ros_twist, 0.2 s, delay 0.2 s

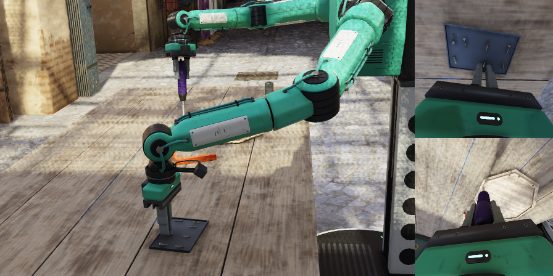R 694 -150 205, -3 23 -97, -71 -69 -14, 33. L 563 720 24, 0 -1 -100, 17 99 -1, 9. Base. Camera 268 1773 589, 17 -94 -31, -99 -16 -5

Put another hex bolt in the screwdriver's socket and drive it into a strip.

right_twist: {linear: {x: 0.002, y: -0.003, z: -0.002}, angular: {x: 0.00, y: 0.00, z: 0.00}}
right_gripper: {position: 0.023}
left_twist: {linear: {x: -0.001, y: 0.001, z: -0.015}, angular: {x: 0.00, y: 0.00, z: 0.00}}
left_gripper: {position: 0.010}
cmd_vel: {linear: {x: 0.000, y: 0.000}, angular: {z: 0.00}}
